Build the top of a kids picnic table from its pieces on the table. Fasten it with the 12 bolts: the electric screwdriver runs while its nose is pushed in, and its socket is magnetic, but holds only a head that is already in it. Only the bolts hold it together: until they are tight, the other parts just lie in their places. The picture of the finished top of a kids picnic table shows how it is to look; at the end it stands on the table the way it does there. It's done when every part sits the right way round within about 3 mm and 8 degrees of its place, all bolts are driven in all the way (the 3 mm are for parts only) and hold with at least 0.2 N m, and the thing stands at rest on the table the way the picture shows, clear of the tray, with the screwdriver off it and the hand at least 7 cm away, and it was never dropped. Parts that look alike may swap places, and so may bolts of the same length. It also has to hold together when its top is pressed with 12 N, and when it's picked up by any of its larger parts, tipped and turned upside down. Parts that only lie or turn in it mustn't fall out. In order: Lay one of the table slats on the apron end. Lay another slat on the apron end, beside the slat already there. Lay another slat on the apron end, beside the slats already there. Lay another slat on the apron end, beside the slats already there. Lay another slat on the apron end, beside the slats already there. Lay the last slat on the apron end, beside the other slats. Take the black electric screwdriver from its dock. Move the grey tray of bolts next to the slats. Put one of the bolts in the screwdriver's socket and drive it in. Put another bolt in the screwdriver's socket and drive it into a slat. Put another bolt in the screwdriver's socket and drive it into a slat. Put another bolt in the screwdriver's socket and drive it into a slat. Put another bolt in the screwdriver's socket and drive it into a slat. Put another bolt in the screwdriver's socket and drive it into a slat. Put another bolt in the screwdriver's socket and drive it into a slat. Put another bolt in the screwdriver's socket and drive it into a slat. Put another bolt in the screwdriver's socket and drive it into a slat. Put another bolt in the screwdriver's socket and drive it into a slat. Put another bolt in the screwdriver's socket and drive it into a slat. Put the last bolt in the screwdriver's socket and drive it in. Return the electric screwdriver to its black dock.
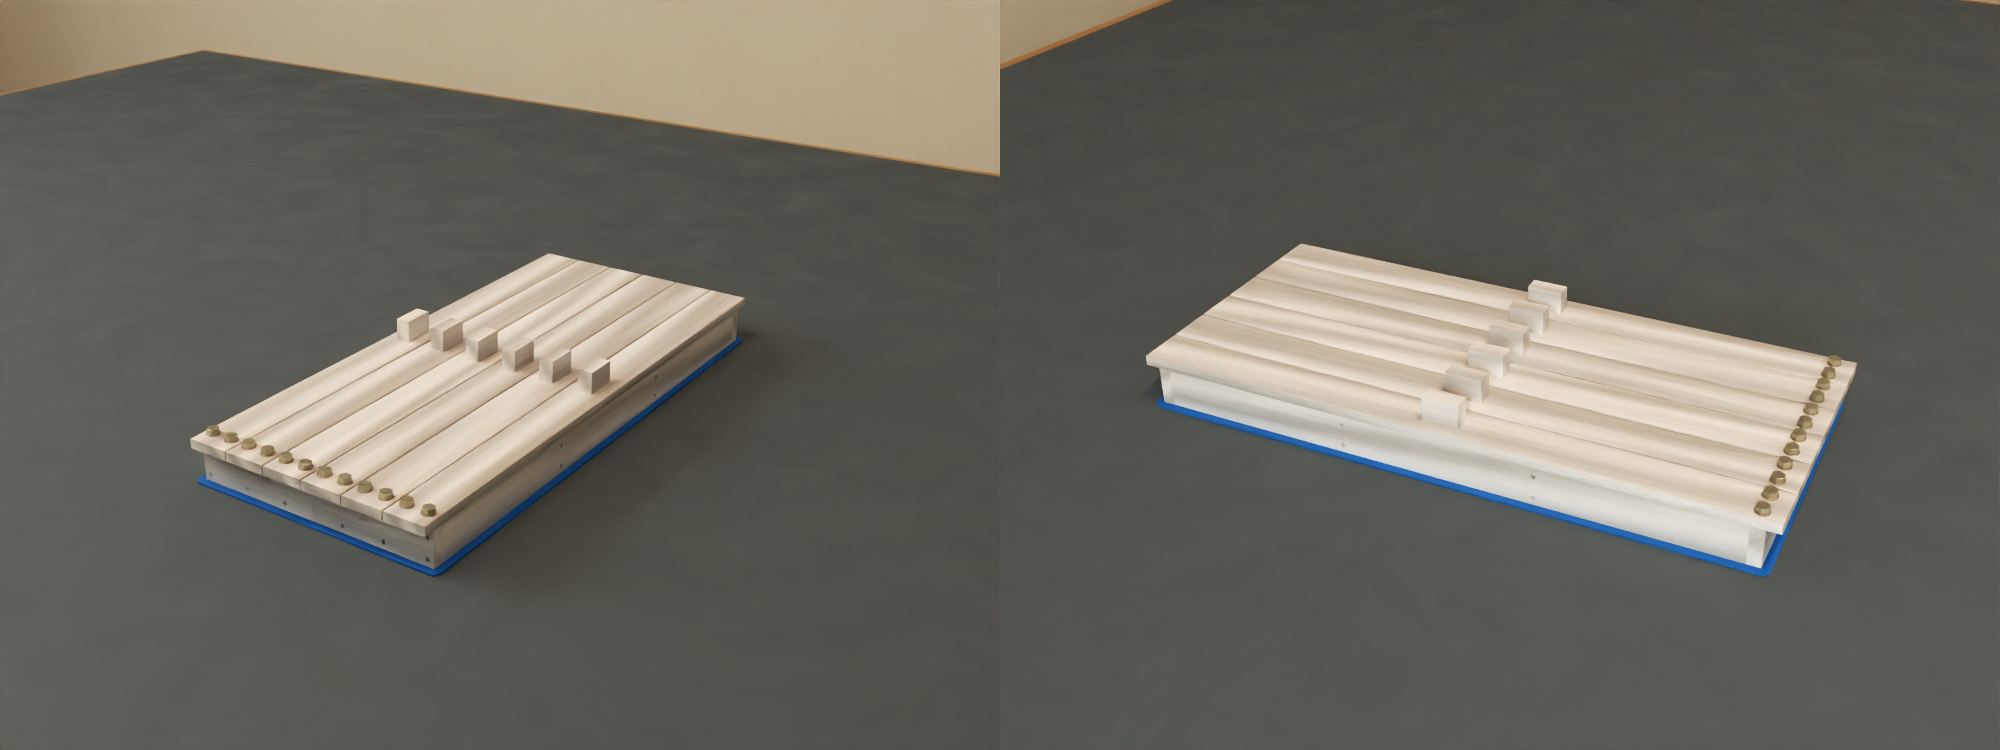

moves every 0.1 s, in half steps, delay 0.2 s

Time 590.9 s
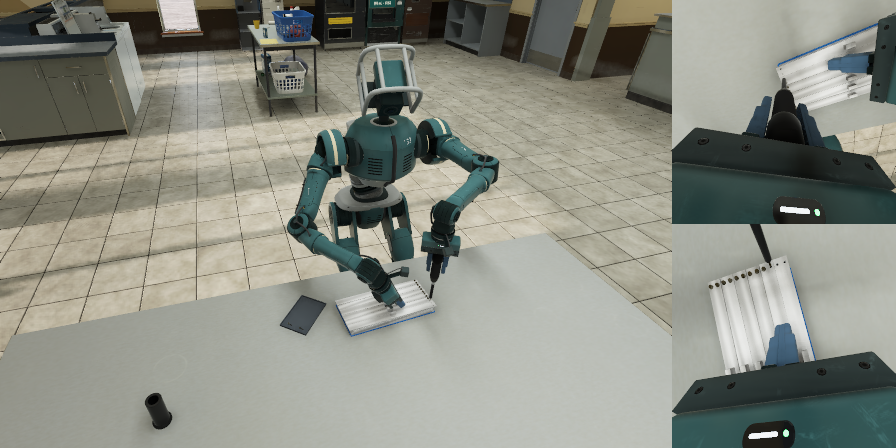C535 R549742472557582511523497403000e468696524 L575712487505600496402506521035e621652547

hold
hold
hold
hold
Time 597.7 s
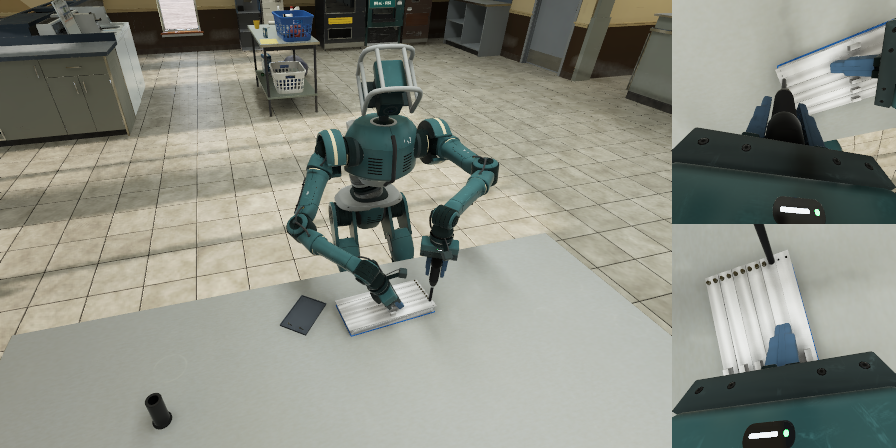C535 R548745473557581511523496403000e468697525 L575716487505600495402506520035e621654547

hold
hold
hold
hold
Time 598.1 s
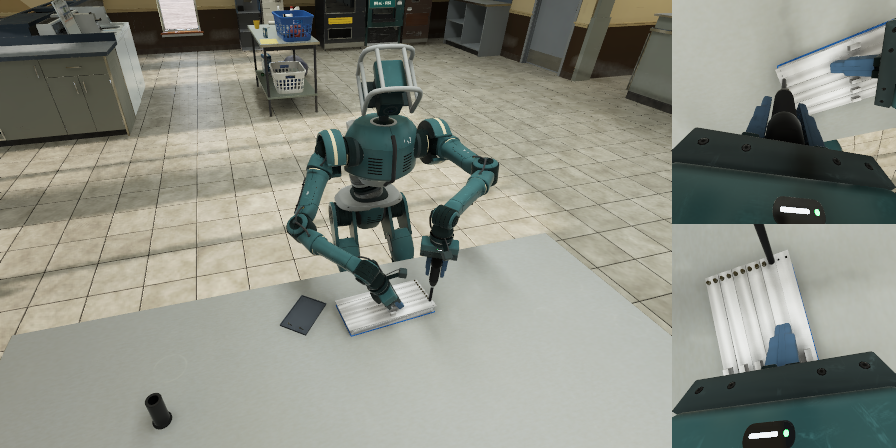C535 R548745473557581511523496403000e468697525 L575716487505600495402506520035e621654547

hold
hold
hold
hold
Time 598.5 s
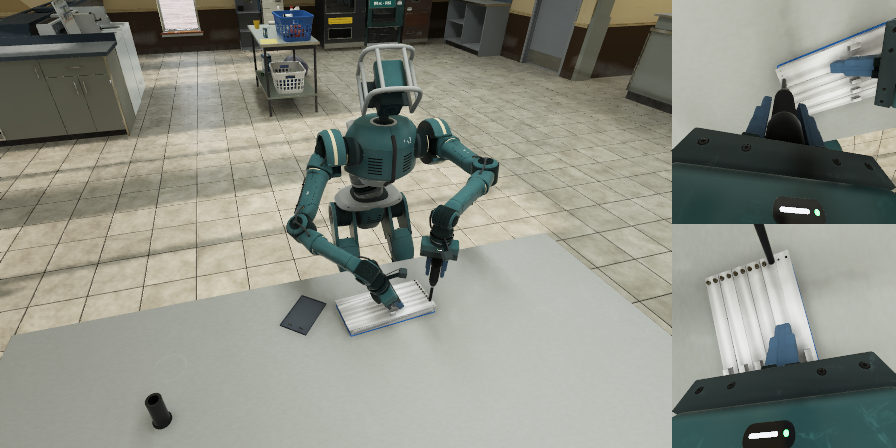C535 R548745473557581511523496403000e468697525 L575716487505600495402506520035e621654547

hold
hold
hold
hold
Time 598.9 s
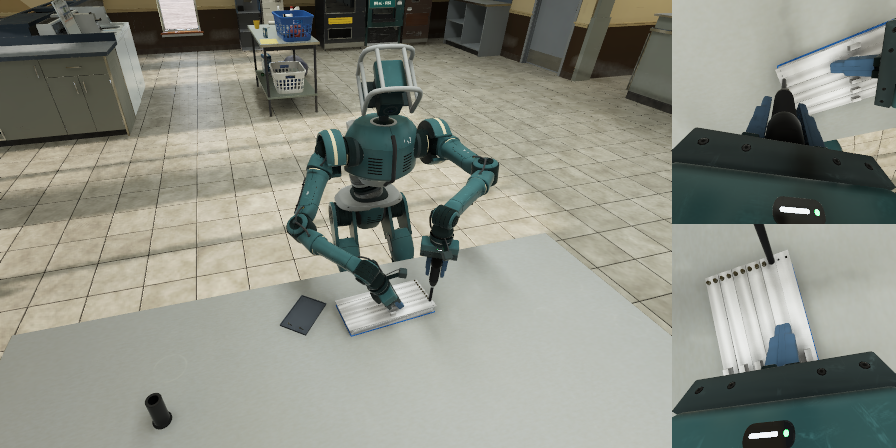C535 R548745473557581511523496403000e468697525 L575716487505600495402506520035e621654547

hold
hold
hold
hold
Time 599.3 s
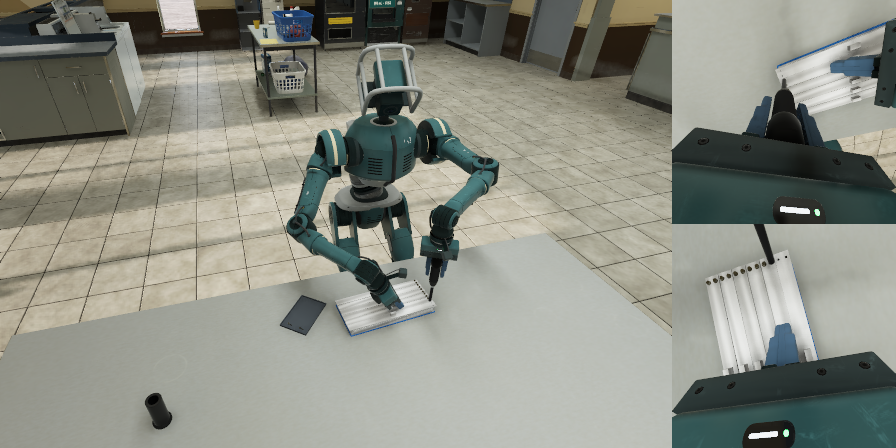C535 R548745473557581511523496403000e468697525 L575716487505600495402506520035e621654547

hold
hold
hold
L500510500
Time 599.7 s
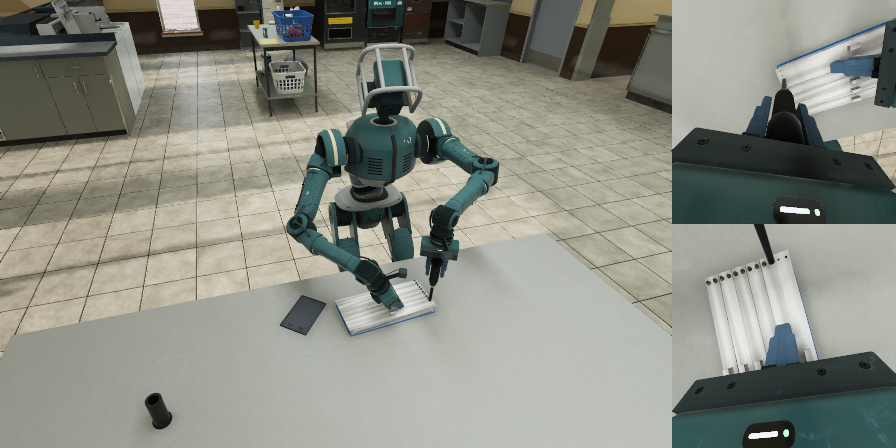C535 R548745473557581511523496403000e468697525 L575716487505600495402506520035e621654547

L500508500
L500504500
L500498500
R499510501 L500490500
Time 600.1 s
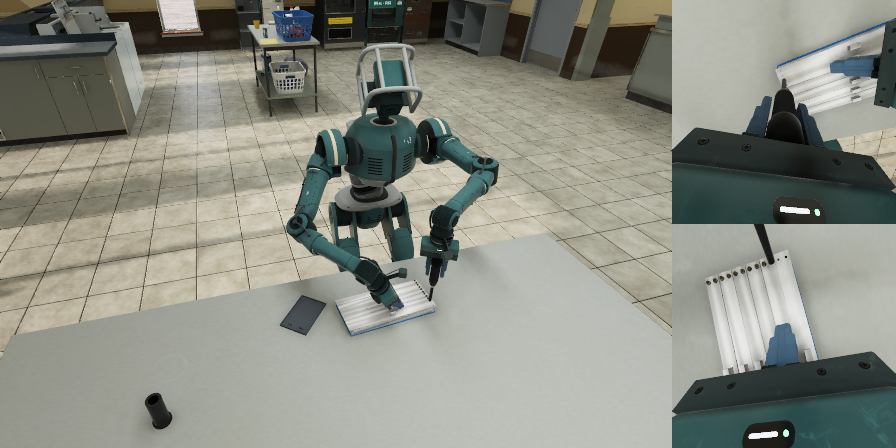C535 R548745473557581511523496403000e468697525 L575716487505600495402506520035e621654547

L500482500
R499504501 L501468501
R499494501 L501460501
R496482502501502501500 L502456507
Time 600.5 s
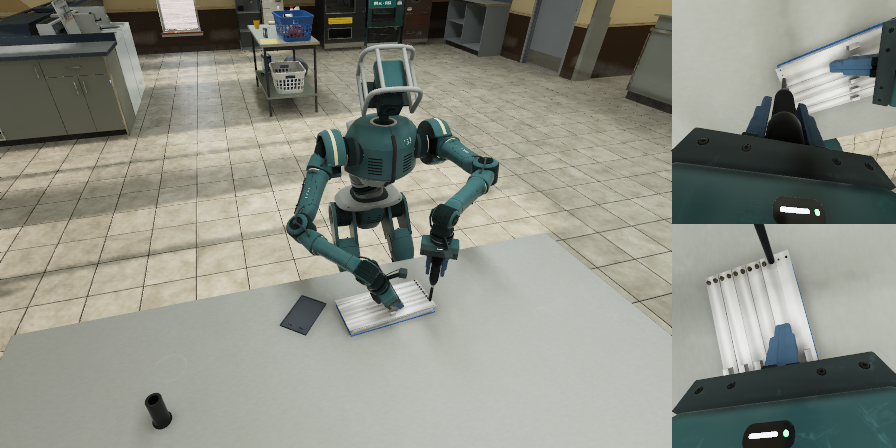C535 R548745473557581511523497403000e467697525 L575714487505600495402506520035e621653547

R490468499503506503500 L505448515
R472470495510518510519 L508442527e524462515
R450480491517534517500 L512436534
R425494489526550522500 L511436535
